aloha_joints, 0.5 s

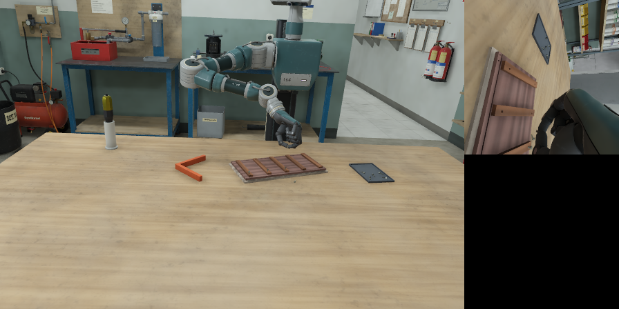R joints 75 54 -96 126 26 -46 9, 517 -65 69, 62 -17 -77, 29 96 2, 0, tips 18 40 106, 19 52 108, 7 44 72, -10 41 63, -21 40 57. Torso joints 600. Base. Camera 1688 -298 527, -92 3 -38, 1 100 4
[1.315, 0.948, -1.672, 2.198, 0.461, -0.796, 0.163, 0.00, 0.018, 0.040, 0.106, 0.019, 0.052, 0.108, 0.007, 0.044, 0.072, -0.010, 0.041, 0.063, -0.021, 0.040, 0.057, 0.600, 0.000, 0.000, 0.000]

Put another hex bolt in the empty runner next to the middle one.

[1.444, 1.202, -1.766, 2.188, 1.345, -0.642, -0.211, 0.00, 0.018, 0.040, 0.106, 0.019, 0.051, 0.107, 0.007, 0.044, 0.071, -0.010, 0.041, 0.062, -0.021, 0.039, 0.057, 0.600, 0.000, 0.000, 0.000]
